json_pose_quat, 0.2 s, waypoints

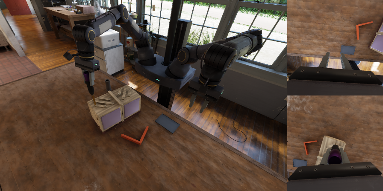R 658 -47 337, 18 4 -98, 25 -97 0, 29. L 452 440 343, 0 0 -100, 0 -100 0, 36. Base. Camera 899 502 725, -59 -47 -65, -65 76 5
{"right": {"position": [0.658, -0.047, 0.337], "rotation": [0.011, -0.988, -0.123, -0.093], "gripper": 0.029}, "left": {"position": [0.452, 0.440, 0.343], "rotation": [0.000, 1.000, 0.002, 0.002], "gripper": 0.036}, "base": [0.000, 0.000, 0.000]}

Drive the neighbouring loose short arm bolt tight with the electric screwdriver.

{"right": {"position": [0.659, -0.047, 0.332], "rotation": [0.012, -0.988, -0.123, -0.092], "gripper": 0.019}}
